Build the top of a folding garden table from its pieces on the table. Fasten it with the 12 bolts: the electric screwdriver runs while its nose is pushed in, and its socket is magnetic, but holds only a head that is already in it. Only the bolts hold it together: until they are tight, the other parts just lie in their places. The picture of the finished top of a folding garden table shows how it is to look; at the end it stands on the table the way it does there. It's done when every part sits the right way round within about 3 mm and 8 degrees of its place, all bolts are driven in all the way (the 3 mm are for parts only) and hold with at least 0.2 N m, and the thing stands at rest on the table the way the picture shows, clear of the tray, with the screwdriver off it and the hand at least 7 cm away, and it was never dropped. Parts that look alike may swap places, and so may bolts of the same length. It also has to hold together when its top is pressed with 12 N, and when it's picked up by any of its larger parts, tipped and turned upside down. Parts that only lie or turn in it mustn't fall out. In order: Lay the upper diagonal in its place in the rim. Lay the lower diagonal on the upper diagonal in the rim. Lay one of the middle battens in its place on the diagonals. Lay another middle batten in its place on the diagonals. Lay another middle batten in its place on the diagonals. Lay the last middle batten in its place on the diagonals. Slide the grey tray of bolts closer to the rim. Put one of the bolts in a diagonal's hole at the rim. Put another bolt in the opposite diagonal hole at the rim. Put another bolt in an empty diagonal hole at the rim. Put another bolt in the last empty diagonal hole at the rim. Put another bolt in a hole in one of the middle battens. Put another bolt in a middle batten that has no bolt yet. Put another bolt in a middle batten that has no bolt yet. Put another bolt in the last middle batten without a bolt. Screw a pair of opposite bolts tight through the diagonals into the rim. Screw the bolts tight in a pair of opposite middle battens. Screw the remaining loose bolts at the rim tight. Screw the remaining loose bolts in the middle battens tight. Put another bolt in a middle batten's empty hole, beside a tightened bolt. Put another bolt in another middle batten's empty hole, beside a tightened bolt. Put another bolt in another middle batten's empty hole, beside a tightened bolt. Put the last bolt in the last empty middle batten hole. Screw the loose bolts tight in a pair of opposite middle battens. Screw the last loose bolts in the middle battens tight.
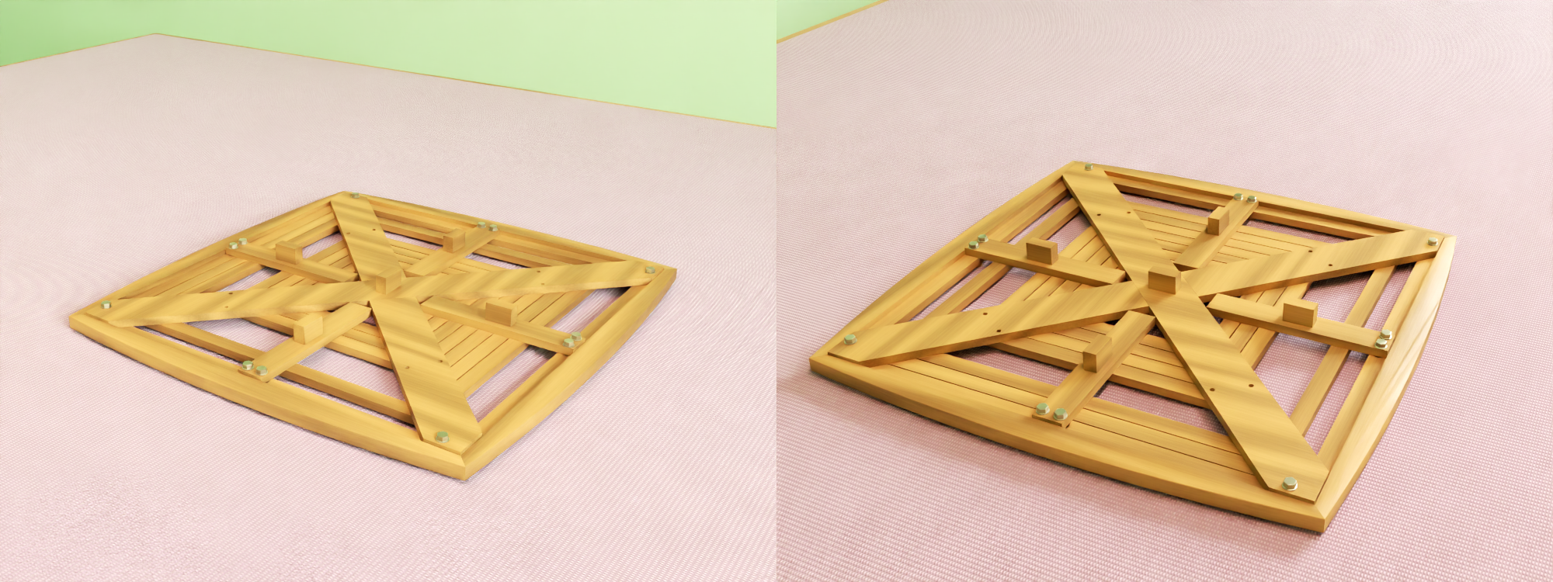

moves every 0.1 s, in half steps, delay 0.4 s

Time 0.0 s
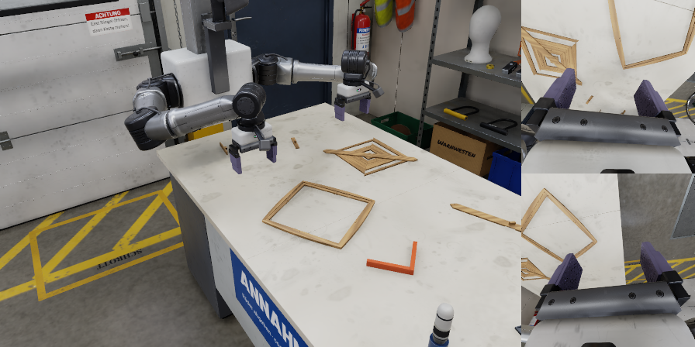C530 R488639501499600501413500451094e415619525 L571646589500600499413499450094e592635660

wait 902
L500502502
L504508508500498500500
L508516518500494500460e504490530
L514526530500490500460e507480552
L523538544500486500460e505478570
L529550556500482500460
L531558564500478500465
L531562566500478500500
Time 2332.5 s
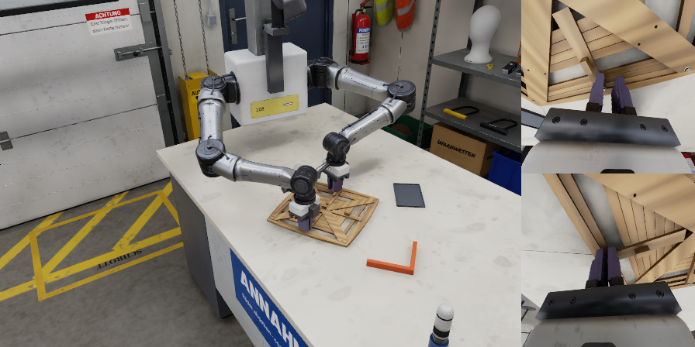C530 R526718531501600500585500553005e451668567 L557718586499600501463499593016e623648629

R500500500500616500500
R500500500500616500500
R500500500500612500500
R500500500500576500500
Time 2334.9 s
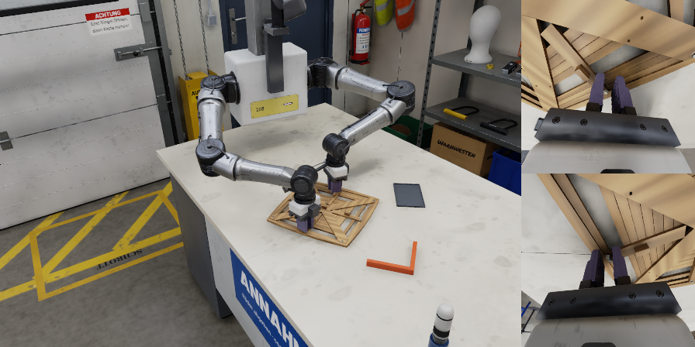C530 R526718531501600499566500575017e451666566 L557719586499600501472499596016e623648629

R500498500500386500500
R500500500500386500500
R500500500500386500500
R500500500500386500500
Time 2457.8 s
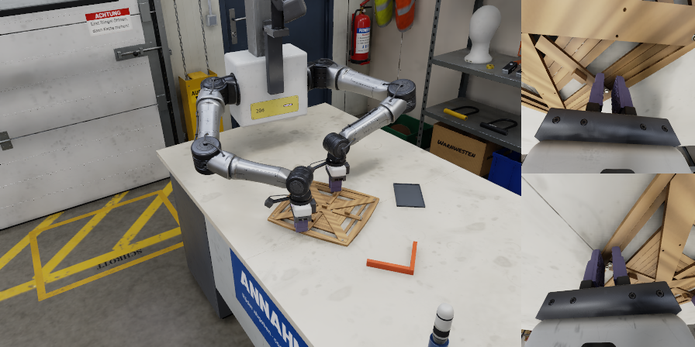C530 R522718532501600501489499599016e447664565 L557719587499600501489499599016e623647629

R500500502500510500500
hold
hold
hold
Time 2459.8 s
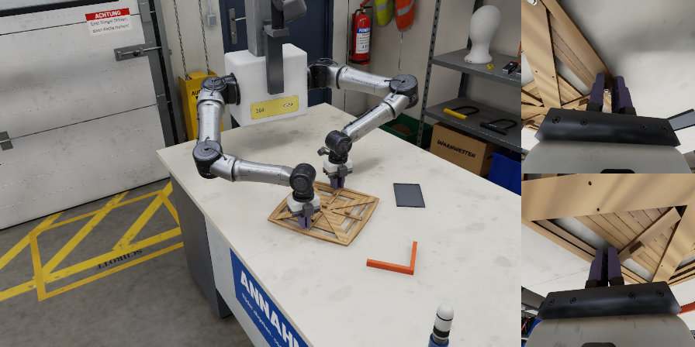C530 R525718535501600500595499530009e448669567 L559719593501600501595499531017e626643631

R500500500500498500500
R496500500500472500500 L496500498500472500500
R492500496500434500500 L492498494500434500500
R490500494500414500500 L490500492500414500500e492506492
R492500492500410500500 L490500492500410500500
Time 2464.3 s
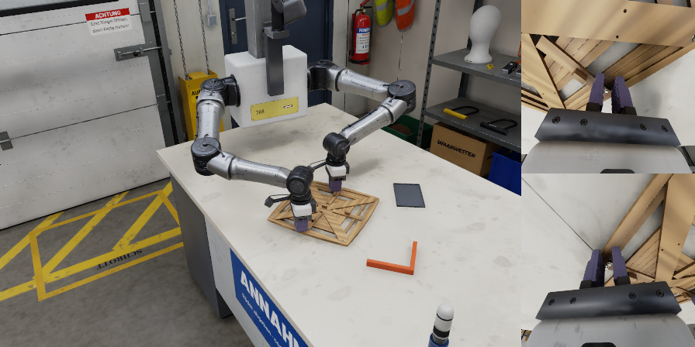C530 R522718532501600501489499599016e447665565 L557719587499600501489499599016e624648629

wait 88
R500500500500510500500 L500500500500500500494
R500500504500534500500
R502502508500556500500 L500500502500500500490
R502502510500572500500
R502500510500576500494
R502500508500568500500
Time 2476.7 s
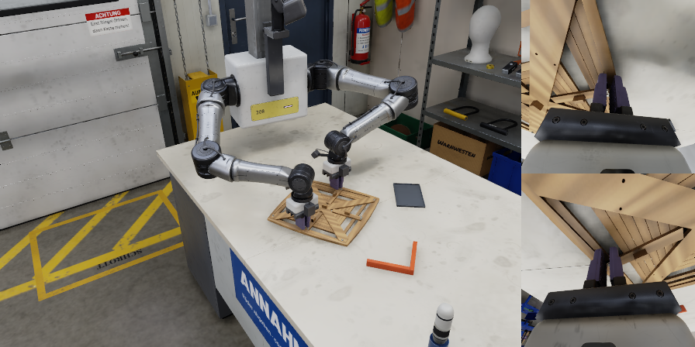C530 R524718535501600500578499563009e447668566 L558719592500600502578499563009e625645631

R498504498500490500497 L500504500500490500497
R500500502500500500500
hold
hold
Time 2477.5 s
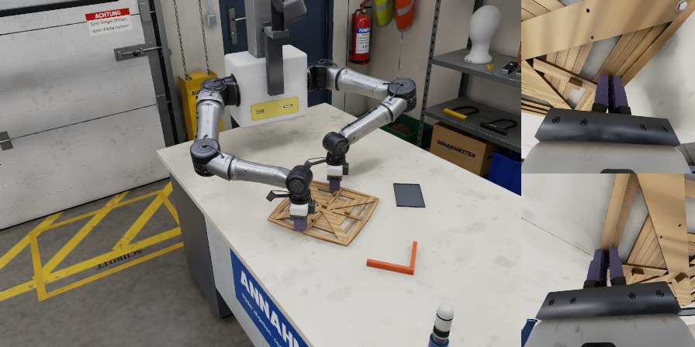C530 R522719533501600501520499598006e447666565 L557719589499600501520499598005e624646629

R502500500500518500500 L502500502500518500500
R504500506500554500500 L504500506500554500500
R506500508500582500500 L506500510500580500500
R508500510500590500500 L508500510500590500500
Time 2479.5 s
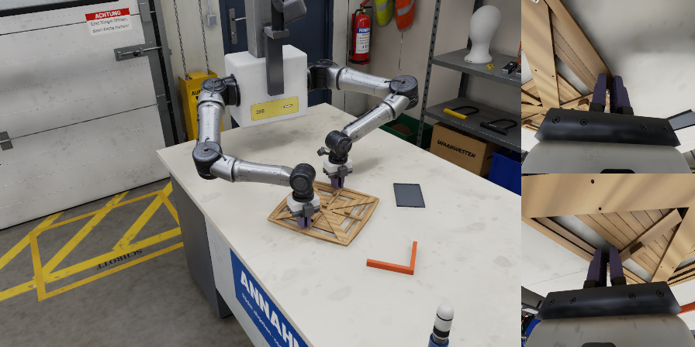C530 R525719535501600499593500536009e448669566 L559719593501600502593499536010e626644632

R498500490500412500500 L498500490500412500500
R500498488500412500500 L498500488500412500500
R498502490500428500500 L498504492500428500500
R498498496500464500500 L500498496500464500500
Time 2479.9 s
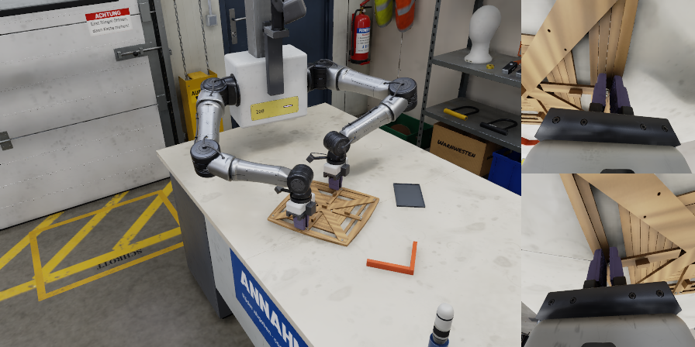C530 R523719534501600500553500585009e446667566 L557719590500600502553499585010e625646630

hold
R502500500500498500500
L500500500
hold
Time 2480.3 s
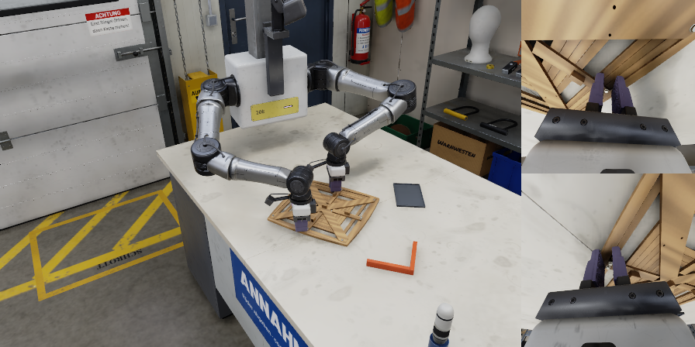C530 R522718532501600501493500600016e447665565 L557719588499600501493499600016e624648630

hold
hold
hold
hold
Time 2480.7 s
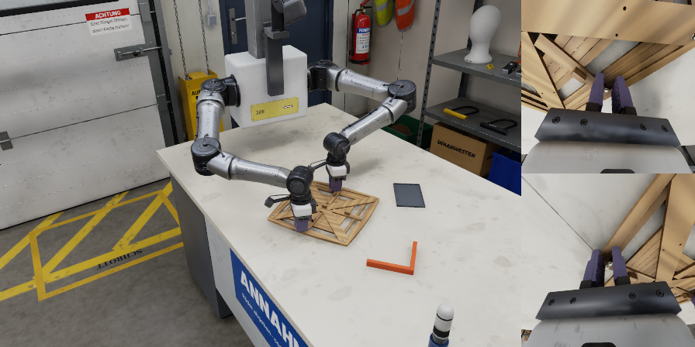C530 R522718532501600501489499599016e447665565 L557719588499600501489499599016e624648630

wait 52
R500500502500512500500 L500500502500512500500
R500500504500534500500 L502500504500542500500
R500502508500556500500 L504502508500570500500
R500502510500572500500 L504502510498588500500
R500500512500576500500 L502500512498590500500e502486502
R500500510500568500500 L502500510500582500500
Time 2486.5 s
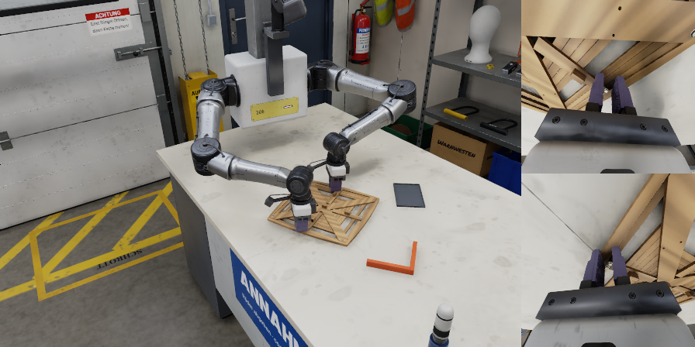C530 R522718532501600500496500600016e447665565 L557719588499600501497499600016e624648630

R502500504500548500484 L502500506500560500484
R500500502500522500500 L502500504500528500500
L500500502500508500500
hold
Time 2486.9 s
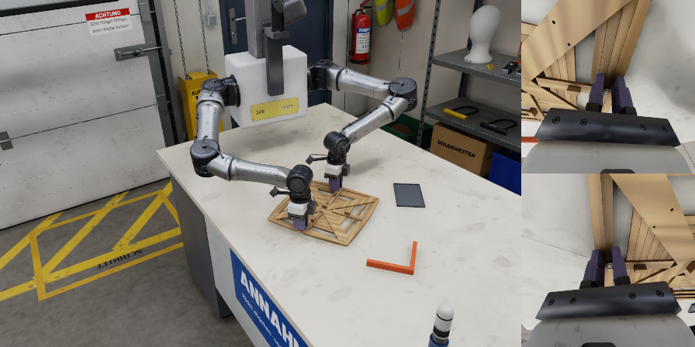C530 R523719534501600500547499588016e446666565 L558719591500600501558499582016e625646631

R500500500502500500500
hold
hold
hold
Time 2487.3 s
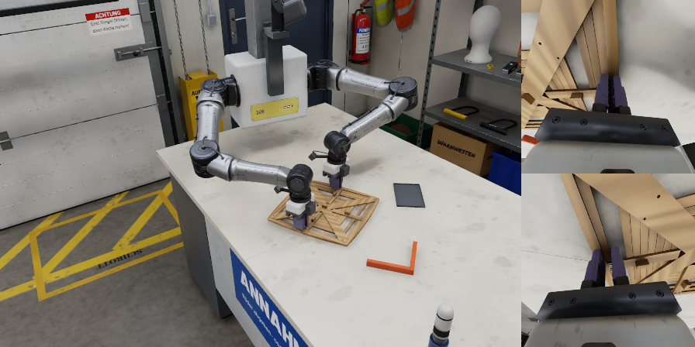C530 R523719534501600500560500580009e446667566 L558719592500600501573499568005e625645631

hold
hold
hold
hold
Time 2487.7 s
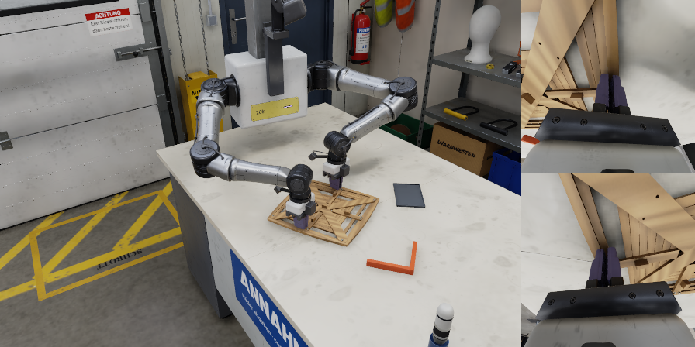C530 R523719535501600501560499580004e446667566 L558719592500600501573499568005e625645631

R500504498 L500502500
R500510500 L500508500
R498516500 L500514500
R498522500 L500520502
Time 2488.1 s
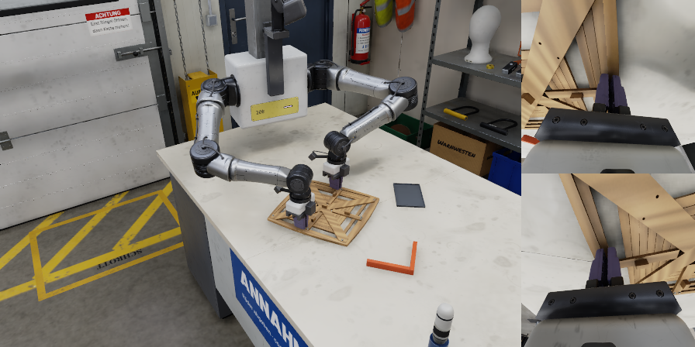C530 R523719535501600501560499580004e446667566 L558719592500600501573499568005e625645631

R498528502 L500524502
R498534502 L500530502
R498536504500510502500 L502532504502510500500
R500536504500528502500 L502532506502528502500
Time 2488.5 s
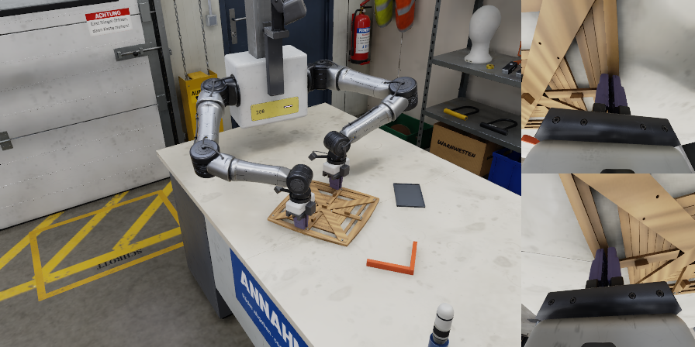C530 R523719535502600500560499580004e446667566 L558719592500600501573499569005e625645631

R500536506502542504500 L504532506502540502500
R502536506502546504500 L504532506504546502500
R502536506504548504500 L506532506504548502500e498508498
R502536506504548502500 L506532506504548502500
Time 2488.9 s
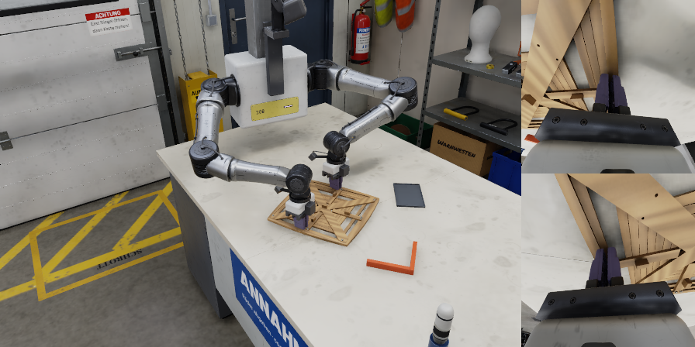C530 R523719535503600499567499574004e445668566 L558719592501600500579499562005e625645631

R502536506504548502500 L504532504504540502500
R502536506504548502500 L502532504504522500500
R502536506504540502500 L500528504
R500536504504522502500 L500520502
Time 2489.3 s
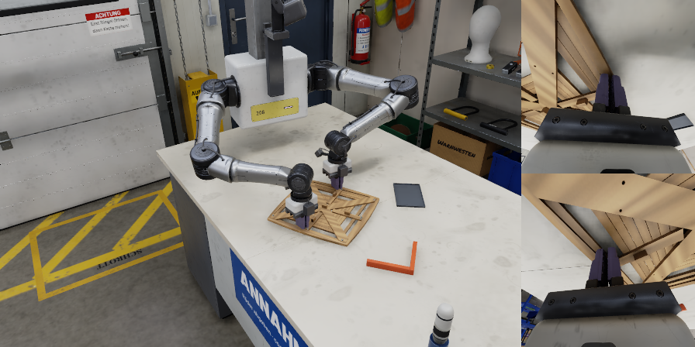C530 R524719535502600498586499551005e446669566 L559719593501600499593499537005e626644631

R498532504 L500512502
R496524504 L500504502
R498514502 L500498500504500502514
R498504502 L500498500502500502512
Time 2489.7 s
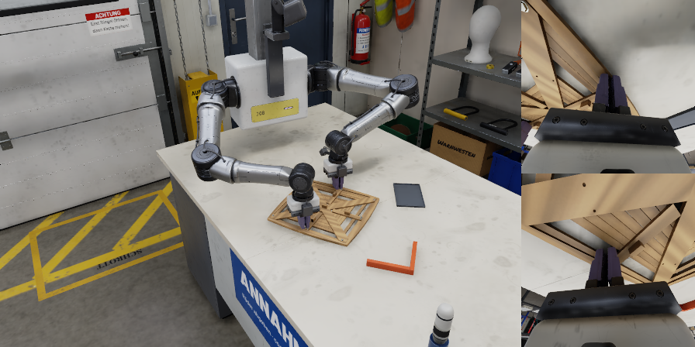C530 R525719535502600498597499524005e447671566 L560719593501600499597499524005e626643632

R498500502504500502514
R498498502502500502512
hold
R500500500
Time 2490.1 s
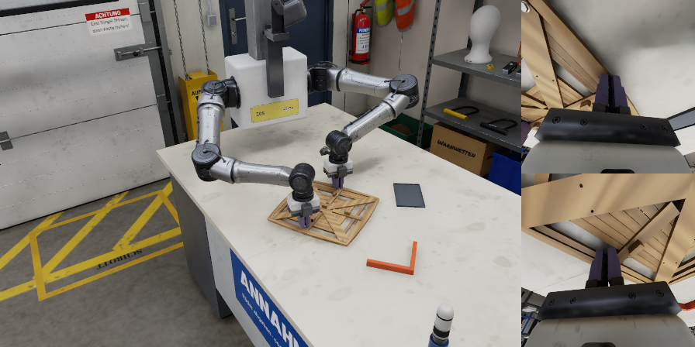C530 R525719535502600498597499523005e447671566 L560719593501600500597499524006e626644632

hold
hold
hold
L498500502
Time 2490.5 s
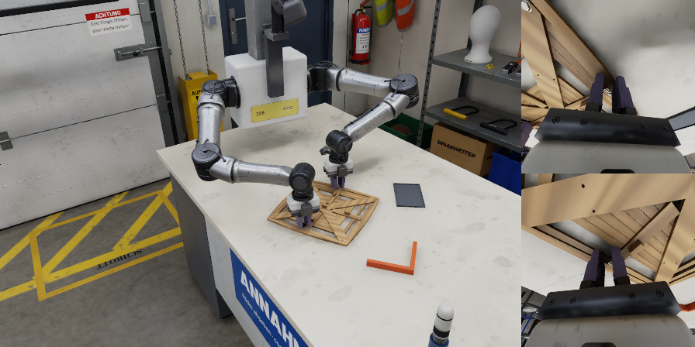C530 R524718535501600499597499523019e447671566 L560719593500600501597499524017e626643632

R500500500 L498498500
R500498500 L500498500
hold
R500498498
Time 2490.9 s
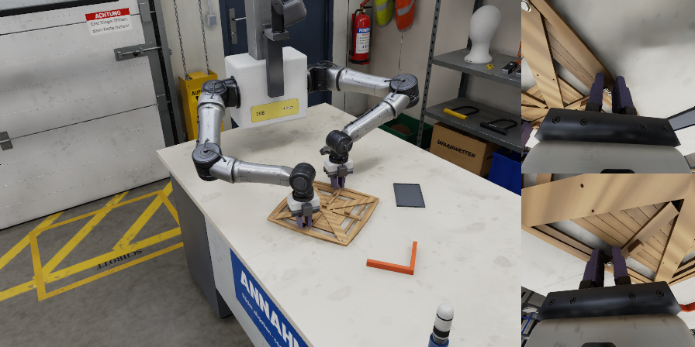C530 R525718535501600499597499523017e448671566 L560719593500600501597499524017e626643632

hold
hold
hold
hold
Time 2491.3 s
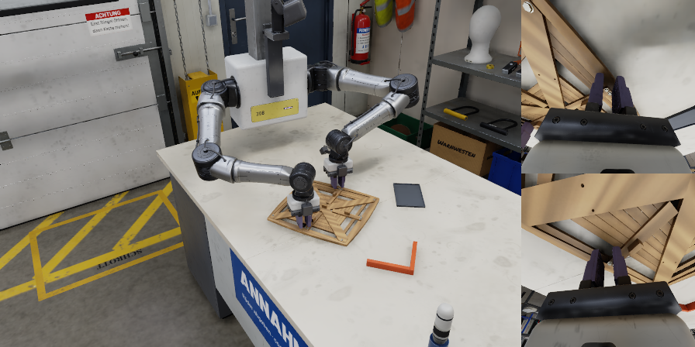C530 R525718535501600499597499523017e448670566 L560718593500600501597499524017e626643632

hold
hold
R500502500
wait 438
R500500500500490500500
R498500498500464502500
R496500494500438502500
R496500492500420502500
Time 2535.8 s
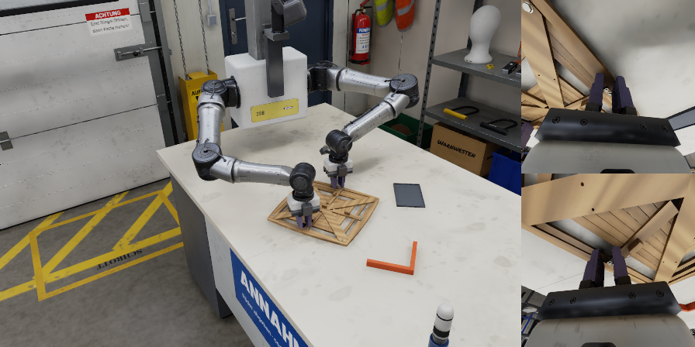C530 R525718535501600499597499523017e448670566 L560719593500600501597499524017e626643632

R494500492500414502500
R494502492502414502500
R494500490502414502500
R494500490500412502500
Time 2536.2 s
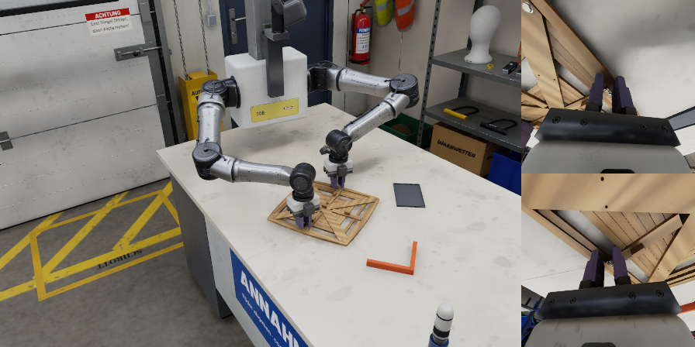C530 R524718535500600500584500554017e448669566 L560719593500600501597499524017e626643632

R494500492500414502500
R496502494502422502500
R496502494502440502483
R498500496502470502500
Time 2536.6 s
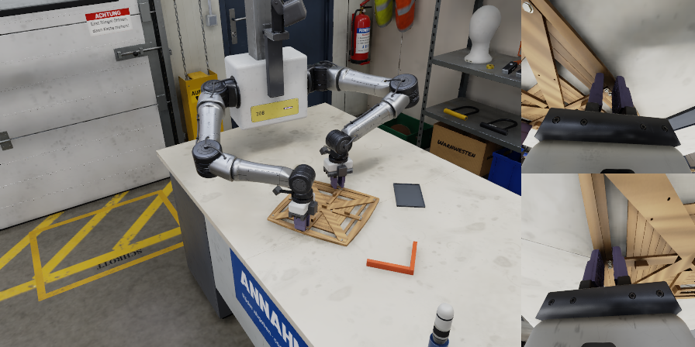C530 R523718533499600500541500591017e448667565 L560719593500600501597499524017e626643632

R500498498
hold
hold
hold
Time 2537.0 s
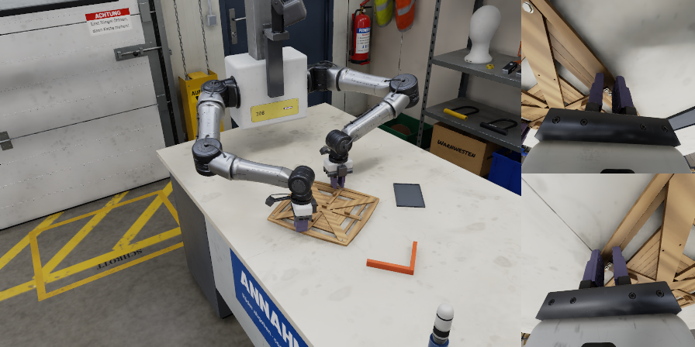C530 R522719532498600500485500599017e448665565 L560719593500600501597499524017e626643632

hold
hold
hold
hold
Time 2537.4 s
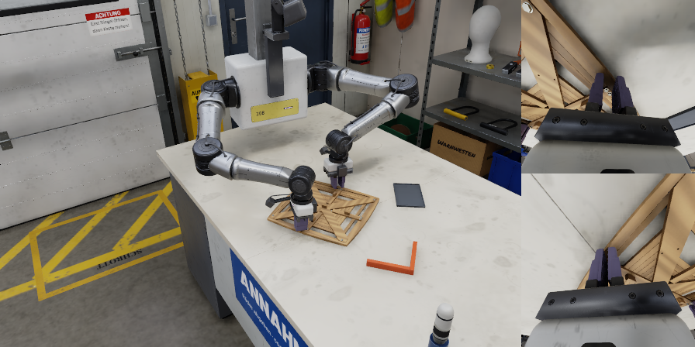C530 R522718532497600500482499598005e449665565 L560719593500600501597499524017e626643632

hold
hold
R500504500
R498508500
